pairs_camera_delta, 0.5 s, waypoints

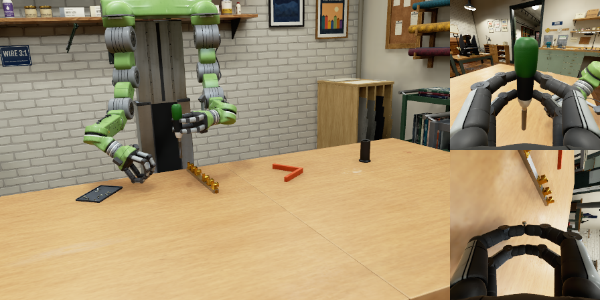R -267 92 1412, 82 57 -7, 46 -72 -51, 0, tips 18 -7 130, 18 7 129, -18 5 130, -18 -6 130. L -160 -85 1358, -66 22 -72, -75 -12 65, 22, tips 18 19 145, 18 -19 145, -18 -19 145, -18 19 146. Base. Camera 1242, -5 -97 -25

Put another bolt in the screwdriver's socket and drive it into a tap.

R: position x=+32 y=-5 z=-2 rotation rx=+23.1 ry=+18.6 rz=-15.9 thumb thumb_x=+0 thumb_y=+4 thumb_z=-3 index index_x=+0 index_y=-5 index_z=-3 middle middle_x=+0 middle_y=-8 middle_z=-5 ring ring_x=+0 ring_y=+8 ring_z=-5 | L: position x=+0 y=-1 z=+0 grip=-15 thumb thumb_x=+0 thumb_y=-30 thumb_z=-14 index index_x=+0 index_y=+44 index_z=-31 middle middle_x=+0 middle_y=+45 middle_z=-30 ring ring_x=+0 ring_y=-43 ring_z=-26 | base forward=+0 left=+0 turn_left=+0.0
